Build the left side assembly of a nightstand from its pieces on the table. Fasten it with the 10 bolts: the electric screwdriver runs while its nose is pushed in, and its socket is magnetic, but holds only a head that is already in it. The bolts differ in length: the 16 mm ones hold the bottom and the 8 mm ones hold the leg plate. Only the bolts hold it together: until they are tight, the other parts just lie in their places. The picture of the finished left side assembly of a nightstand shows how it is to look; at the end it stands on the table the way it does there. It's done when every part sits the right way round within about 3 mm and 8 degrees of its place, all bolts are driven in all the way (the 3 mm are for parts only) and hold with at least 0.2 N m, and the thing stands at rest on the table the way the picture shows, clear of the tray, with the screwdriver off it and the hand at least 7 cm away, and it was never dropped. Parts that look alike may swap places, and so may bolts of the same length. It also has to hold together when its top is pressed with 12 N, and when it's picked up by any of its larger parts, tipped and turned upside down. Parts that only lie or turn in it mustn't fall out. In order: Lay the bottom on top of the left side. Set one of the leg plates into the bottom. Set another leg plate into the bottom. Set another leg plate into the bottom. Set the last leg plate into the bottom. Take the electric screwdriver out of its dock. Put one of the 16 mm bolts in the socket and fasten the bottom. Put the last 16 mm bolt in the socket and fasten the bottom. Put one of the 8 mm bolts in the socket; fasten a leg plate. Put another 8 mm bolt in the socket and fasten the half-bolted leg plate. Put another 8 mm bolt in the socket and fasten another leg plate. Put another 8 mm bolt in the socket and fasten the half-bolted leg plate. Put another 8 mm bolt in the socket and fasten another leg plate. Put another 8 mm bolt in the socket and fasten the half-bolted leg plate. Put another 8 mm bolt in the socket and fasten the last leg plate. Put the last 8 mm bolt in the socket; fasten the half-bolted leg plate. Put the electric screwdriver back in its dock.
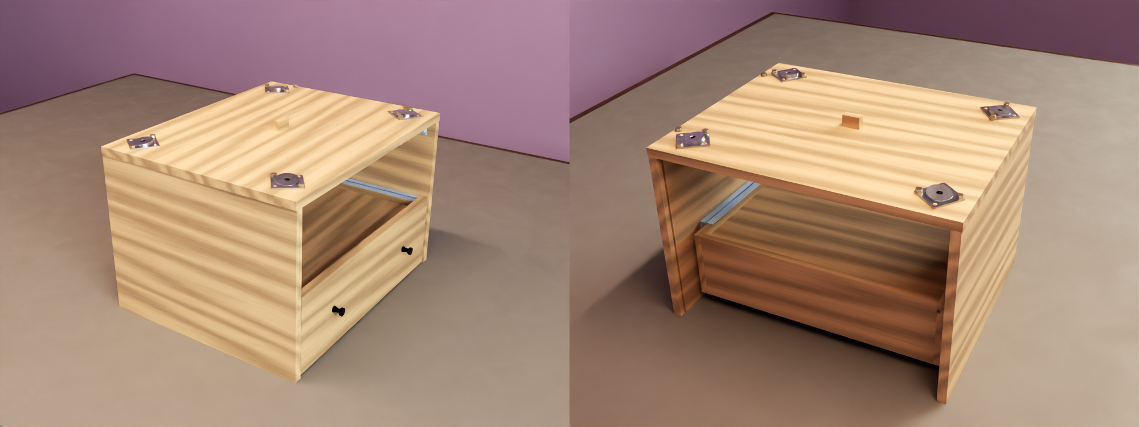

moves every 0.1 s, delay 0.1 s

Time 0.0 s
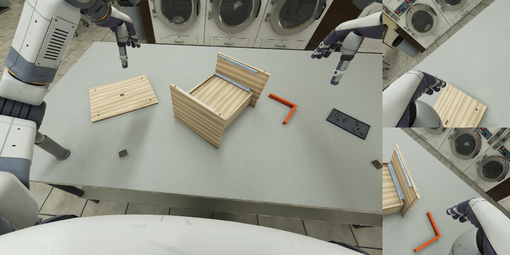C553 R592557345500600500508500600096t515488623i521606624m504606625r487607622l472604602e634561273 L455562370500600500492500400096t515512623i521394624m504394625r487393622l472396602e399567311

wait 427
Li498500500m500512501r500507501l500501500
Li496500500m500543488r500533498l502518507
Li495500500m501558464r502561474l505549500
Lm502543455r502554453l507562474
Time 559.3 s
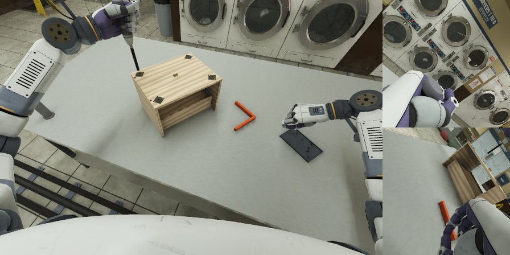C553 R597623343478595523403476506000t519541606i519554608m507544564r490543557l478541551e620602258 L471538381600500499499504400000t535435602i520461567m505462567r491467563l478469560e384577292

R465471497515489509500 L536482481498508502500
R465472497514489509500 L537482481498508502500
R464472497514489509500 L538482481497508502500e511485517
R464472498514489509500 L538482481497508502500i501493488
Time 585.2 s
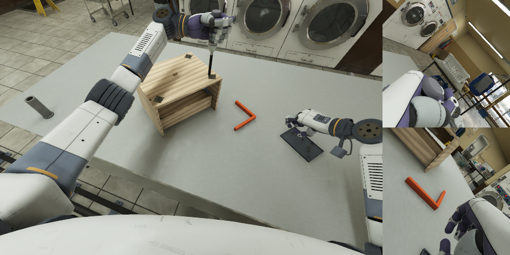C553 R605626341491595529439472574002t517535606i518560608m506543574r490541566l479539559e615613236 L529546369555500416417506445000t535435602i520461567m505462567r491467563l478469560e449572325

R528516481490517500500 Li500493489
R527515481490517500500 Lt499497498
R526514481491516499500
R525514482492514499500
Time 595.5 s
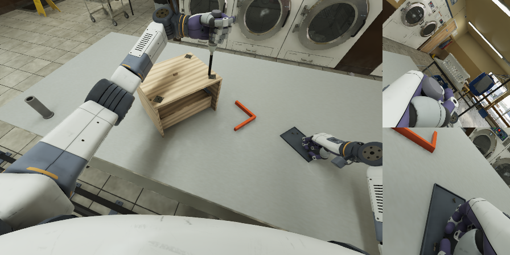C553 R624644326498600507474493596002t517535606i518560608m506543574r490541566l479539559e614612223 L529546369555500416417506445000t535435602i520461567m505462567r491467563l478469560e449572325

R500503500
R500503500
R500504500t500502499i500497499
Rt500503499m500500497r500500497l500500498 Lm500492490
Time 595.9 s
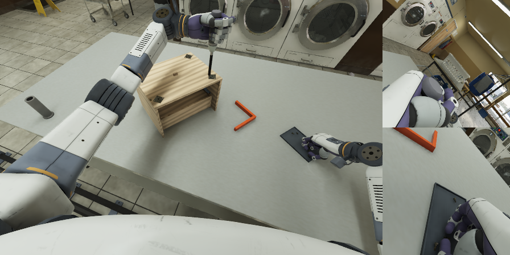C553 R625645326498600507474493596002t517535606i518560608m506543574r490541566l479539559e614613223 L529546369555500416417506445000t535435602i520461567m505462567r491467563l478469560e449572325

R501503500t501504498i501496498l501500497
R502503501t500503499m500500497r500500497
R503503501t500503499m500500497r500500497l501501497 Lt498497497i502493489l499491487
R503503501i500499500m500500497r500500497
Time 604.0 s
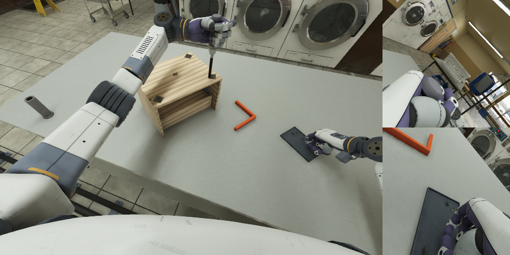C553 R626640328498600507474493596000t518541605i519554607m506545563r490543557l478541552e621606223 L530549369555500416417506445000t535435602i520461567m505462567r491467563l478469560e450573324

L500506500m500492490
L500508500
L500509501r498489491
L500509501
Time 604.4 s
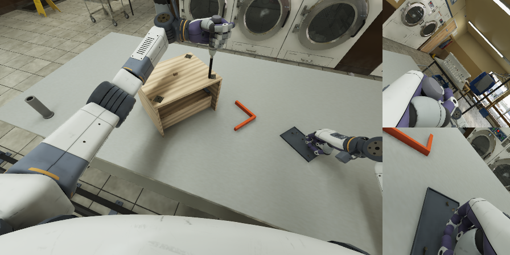C553 R626640328498600507474493596000t518541605i519554607m506545563r490543557l478541552e621606223 L530550369555501416417507445000t534434601i520461567m505462567r491467563l478469560e450573325

L500508502
Lt500496498i502493490
L500508503
hold
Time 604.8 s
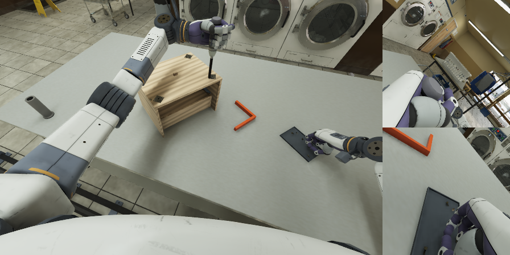C553 R626640328498600507474493596000t518541605i519554607m506545563r490543557l478541552e621606224 L530551369555502416416507446000t535434601i520461567m505462567r490467563l478469560e450573325

Rt501504498
Li501493490
hold
hold
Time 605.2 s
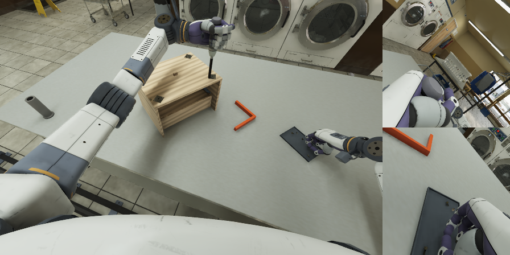C553 R626640328498600507474493596000t518541606i519554607m506545563r490543557l478541552e621606224 L530551369555502416416507446000t535435602i521461567m505462567r490467563l479469560e450573325

Ri501497498 L499508503i500493490
Lr499489491
Lt498497498
hold
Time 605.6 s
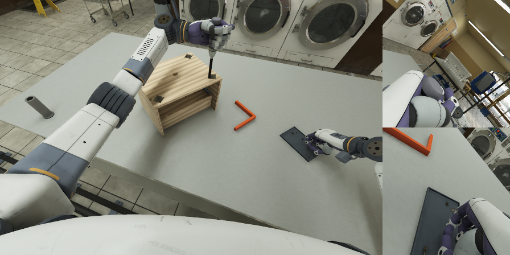C553 R626640328498600507474493596000t518541606i519554607m506545563r490543557l478541552e621606224 L530551369555502416416507446000t535435602i520461567m505462567r491467563l478469560e450574325

L500508503
hold
hold
hold
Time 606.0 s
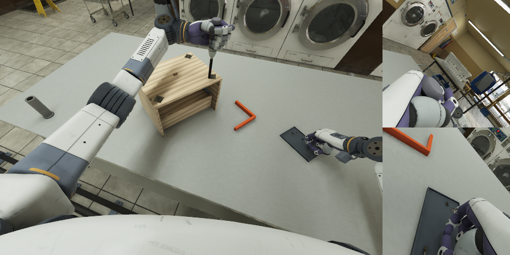C553 R626640328498600507474493596000t518541606i519554607m506545563r490543557l478541552e621606224 L530551369555502416416507446000t534435602i520461567m505462567r491467563l478469560e450574325

hold
Ll499492488
hold
hold
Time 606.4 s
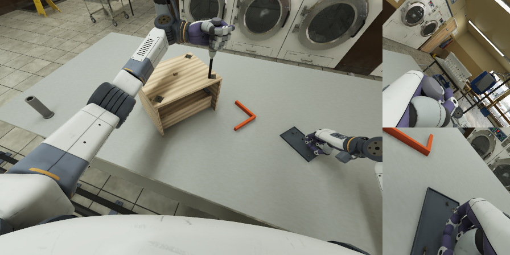C553 R626640328498600507474493596000t518541606i519554607m506545563r490543557l478541552e621606224 L530551369555502416416507445000t534435602i520461567m505462567r491467563l478469560e450574325

L500508502
Le497502499
hold
Li501493489l500492487
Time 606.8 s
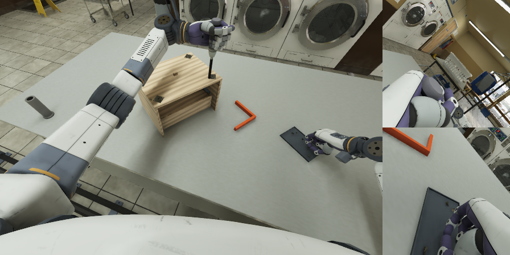C553 R626640328498600507474493596000t518541606i519554607m506545563r490543557l478541552e621606224 L530551369555502417417507445000t534435602i520461567m505462567r491467563l478469561e449574325

L500508503
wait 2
Lt500496498
hold
Ll500491487
hold
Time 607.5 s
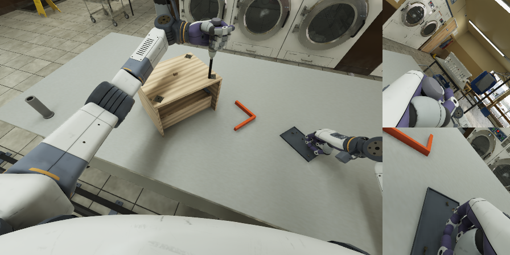C553 R626640328498600507474493596000t518541606i519554607m506545563r490543557l478541552e621606224 L530552369555502416417507445000t535435602i520461567m506462567r491467563l479469561e449573325

hold
hold
Lm500492489
hold
Lt499496497r498490490
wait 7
Ri500497499
Lr499489491
hold
Lt498497498
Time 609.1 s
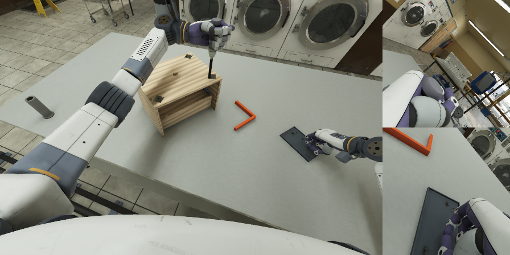C553 R626640328498600507474493596000t518541606i519554608m506545563r490543557l478541552e621606224 L530551369555502416417507445000t535434602i520461567m506462567r490467563l479469560e449573325

hold
hold
hold
hold
Ll500492487
hold
hold
Lm499492490
hold
Lt499497497
hold
hold
hold
Lt500497499
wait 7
R500500501 L500507503
R499494501 L499504503t499497498
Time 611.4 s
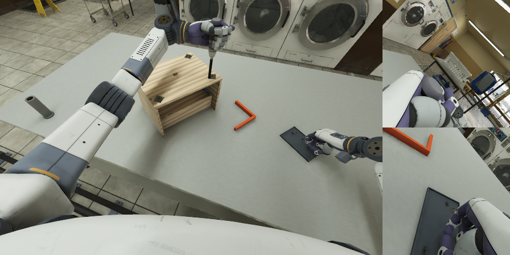C553 R626640328498600507474493596000t518541606i519554608m506545563r490543557l478541552e621606224 L530551369555502416416507445000t535435602i520461567m505462567r491467563l479469560e449573325

R498488501501498500500 L499501502m500492489
R492482501504494499500 L499498502
R484479501508490499500 L500495502
R478477500510487499500 L500490500
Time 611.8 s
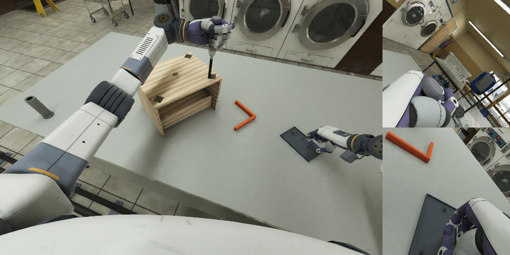C553 R623634328499599511469489594000t518541606i519554608m506545563r490543557l478541552e622604223 L530550369555501416416507445000t535435602i520461567m505462567r491467563l478469560e449573324

R476477499511485499500 L500483498499499500500l500492487
R475477499512485499500 L501478495500498500500
R475477499513484499500 L502477494
R476478500512484499500 L503478493500497500500
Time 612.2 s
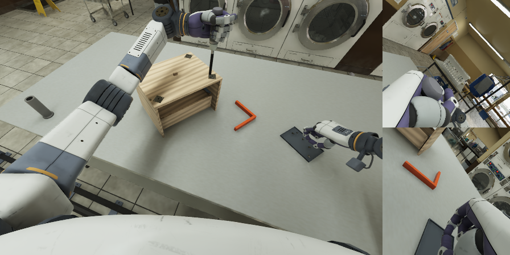C553 R613624329497596527450475583000t518541606i519554608m506545563r490543557l478541552e621605220 L530543368556499417417506444000t535435602i520461567m505462567r491467563l478469560e448572325

R476477500512484499500 L504479491500495500500
R475477500512484499500 L505480487499494500500
R475477500512485499500 L506479485499494500500
R477478500512485499500 L507479485499494500500e486502498
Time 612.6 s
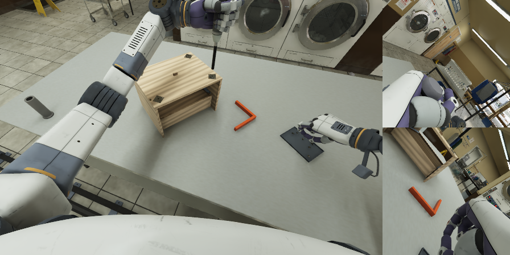C553 R603614329491590542432464563000t518541606i519554608m506545563r490543557l478541552e620606220 L532535363562498421421506439000t535435602i520461567m505462567r491467563l478469560e444573324

R477479500512484499500 L508479485499494500500
R477479500512484499500 L507480484499494500500m500492490
R476478500512484499500 L507480483499493499500
R476478500512484499500 L506480484499493499500
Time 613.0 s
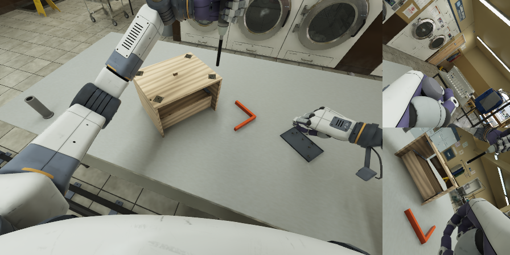C553 R593605330482582554419456540000t518541606i519554608m506545563r490543557l478541552e619608223 L536526357568497427427505432000t535435602i520461567m505462567r491467563l478469560e439574323

R476478500512484499500 L507480484499493500500
R476478501512484499500 L507480484499493500500
R476478501512485499500 L507480484499493500500
R476477501512485499500 L507480484499493500500e487484502
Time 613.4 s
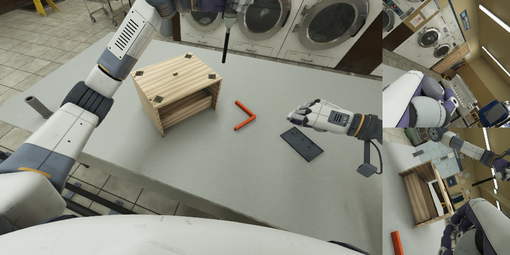C553 R582595330470573562412453512000t518541606i519554608m506545563r490543557l478541552e618609229 L539518351575494434434504425000t535435602i520461567m505462567r491467563l478469560e435572323

R476477500512484499500 L507479484499493500500
R477478500512484499500 L507479484499493500500
R477479501512484499500 L507479484499493500500
R477478501512484499500 L507480484499493500500
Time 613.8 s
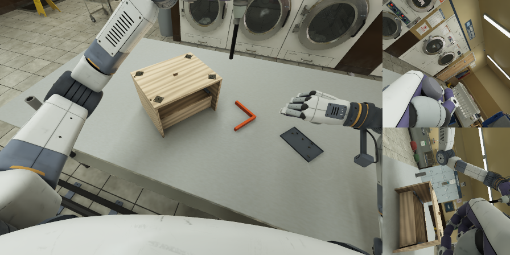C553 R572585331457562565412455484000t518541606i519554608m506545563r490543557l478541552e618609238 L542509345581493442442503418000t535435602i520461567m505462567r491467563l478469560e430566324

R476478501512484499500 L507480484499494500500
R476478502512484499500 L508480484499494500500e489465501
R476478503512484499500 L507480484499493500500
R476478503512485499500 L506482485499493500500l500491488
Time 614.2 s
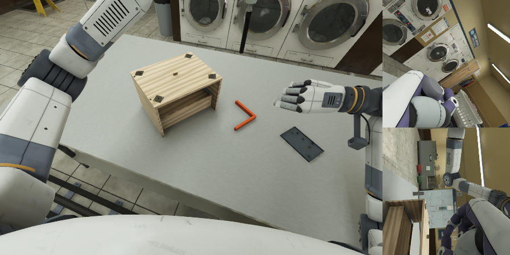C553 R561575331443552564418462457000t518541606i519554608m506545563r490543557l478541552e617608251 L546500338586491450450502413000t535435602i520461567m505462567r491467563l478469560e425553325

R476477502512485499500 L506483486499494500500
R476478502512484499500 L506490488499495501500
R477478503512484499500 L505496490499496501500
R477478503512485499500 L504500492499497501500
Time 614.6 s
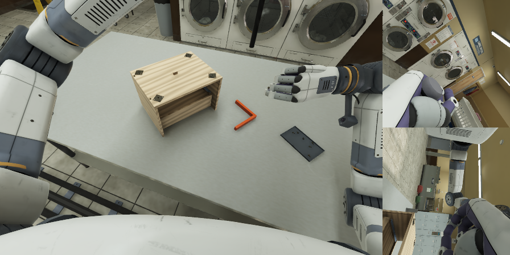C553 R552566332431543559428471437000t518541606i519554608m506545563r490543557l478541552e614605266 L548494334590490457457502410000t535435602i520461567m505462567r491467563l478469560e424542325

R477478502512485499500 L503501493500498500500
R478479502512485498500 L502503495500498500500
R480480502510487499500 L502508497
R484485502507490499500 L501510498
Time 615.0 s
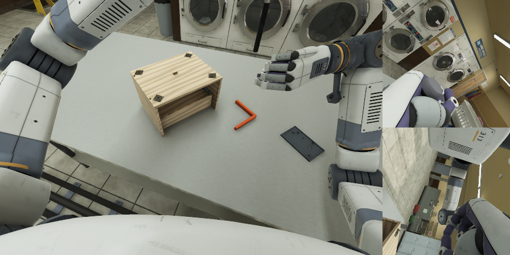C553 R541555333419535547446487417000t518541606i519554608m506545563r490543557l478541552e607600280 L550495331591490461460501408000t535435602i520461567m505462567r491467563l478469560e425543325

R490490501505494499500 L501510498
R495495500503497500500 L501508498t498496498
L501506498
L501506499
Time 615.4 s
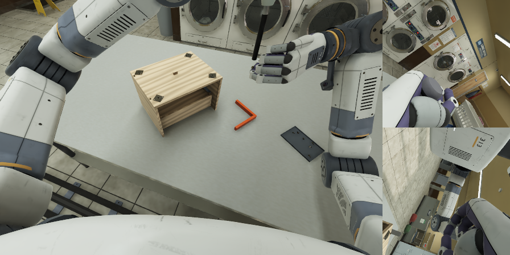C553 R537552333416533543453493412000t518541606i519554608m506545563r490543557l478541552e604597287 L550499330591490461460500408000t535435602i520461567m505462567r491467563l478469560e426547325

L501506499
L500504500
Lt499496497
hold
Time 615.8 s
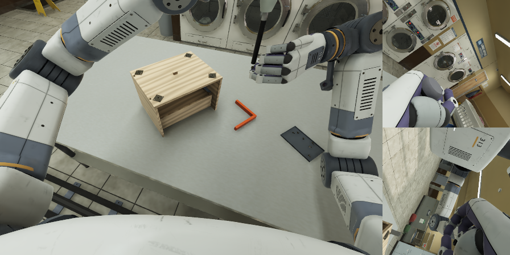C553 R537552333416532543453493412000t518541606i519554608m506545563r490543557l478541552e604597287 L550501330591490461460500408000t534435602i520461567m505462567r491467563l478469560e426549325

hold
hold
hold
hold
hold
hold
hold
Lt500497498
L500500499
hold
hold
hold
hold
hold
hold
hold
hold
Lt499497498
hold
hold
hold
Ll500491489
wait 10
Ll500491488
hold
hold
hold
hold
hold
hold
hold
hold
hold
Lt499498499i502493489
hold
hold
hold
Lt499497498l500492488
Li501493490
hold
L501500498500504501500
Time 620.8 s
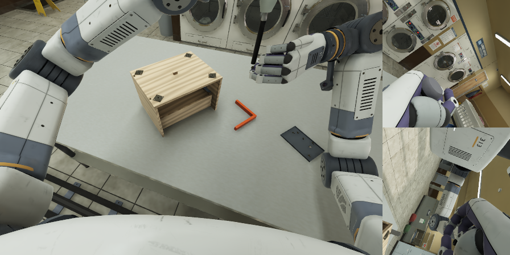C553 R537552333416532543453493412000t518541606i519554608m506545563r490543557l478541552e604597287 L550501330591490461460500408000t535435602i521461567m505462567r491467563l478469560e426549325

L501500496500509501500
L501500496500512501500i500493489
L500500497500513501500
L500499498500510501500e502501501
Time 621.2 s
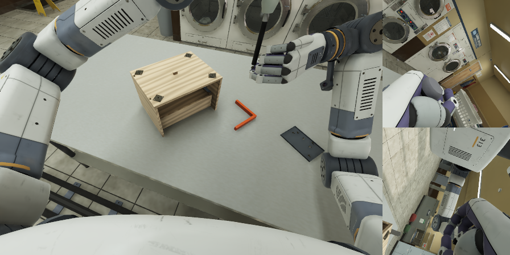C553 R537552333416532543453493412000t518541606i519554608m506545563r490543557l478541552e604597287 L550502328586491449449500414000t535435602i520461567m505462567r491467563l478469560e424545325

Re500499500
L500499498e500501500
hold
hold
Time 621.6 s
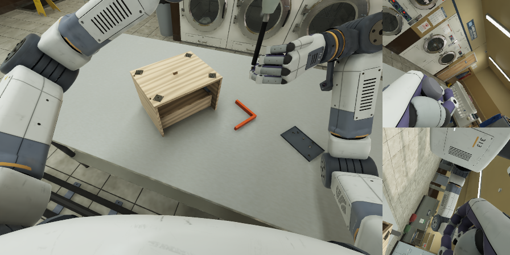C553 R537552333416532543453493412000t518541606i519554608m506545563r490543557l478541552e604597287 L550502328582491444443499418000t535435602i520461567m505462567r491467563l478469560e425546325

hold
hold
Li501493490
hold
L500500500t499496498
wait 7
Ll501492488
hold
hold
Ri501497498 Ll500492488
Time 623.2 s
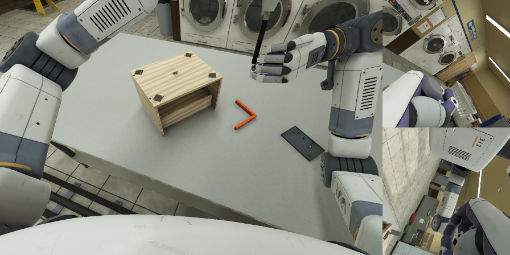C553 R537551333416532543453493412000t518541606i519554608m506545563r490543557l478541552e604597288 L550501328582491444443499418000t535435602i520461567m505462567r491467563l478469560e425545325

Ll499490487
hold
hold
hold
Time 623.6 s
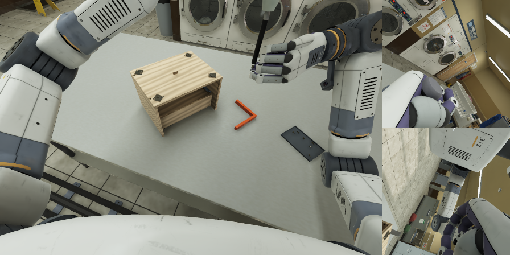C553 R537551333416532543453493412000t518541606i519554607m506545563r490543557l478541552e604597288 L550501328582491444443499418000t535435601i521461567m505462567r491467563l478469560e425545325

hold
hold
Lt499497497i502493490
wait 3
L500501500i501493490
L500503500
L500504499
L500503499
hold
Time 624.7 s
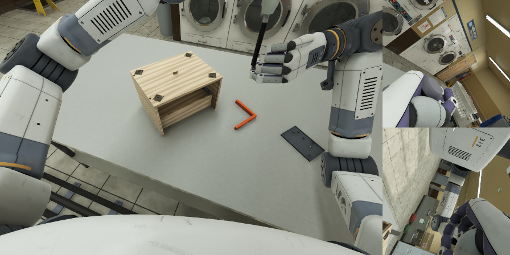C553 R537551333416532543453493412000t518541606i519554607m506545563r490543557l478541552e604597288 L550502328582491444443499418000t535434601i521461567m505462567r491467563l478469560e424545325

L500501499t499497499i500493490
hold
L501501500
R500500500500497500500
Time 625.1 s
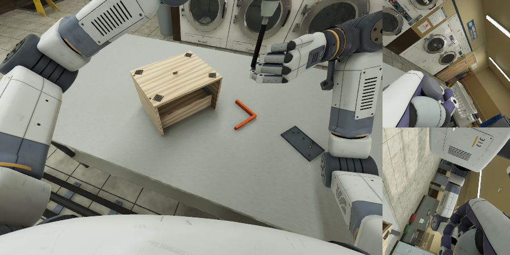C553 R537551333416532543453493412000t518541606i519554607m506545563r490543557l478541552e604597288 L550503328582491444443500418000t535435602i520461567m505462567r491467563l478469560e424546325

R501499501500493501500
R501500501500490501500
R500500501500490501500 L499500500
R500500500500495500500
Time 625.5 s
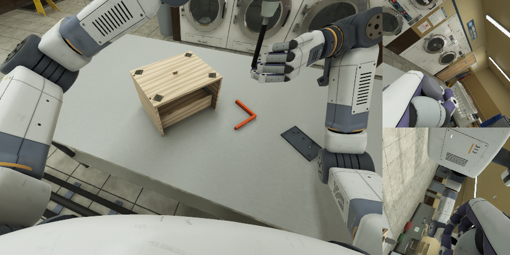C553 R537551333412531536460492409000t518541606i519554607m506545563r490543557l478541552e602596290 L550503328582491444443500418000t534435602i520461567m505462567r491467563l478469560e424546325

R500499499500504499500
R500499498500510499500 L500500498i501493490
R500499498500513499500
R500500499500512499500
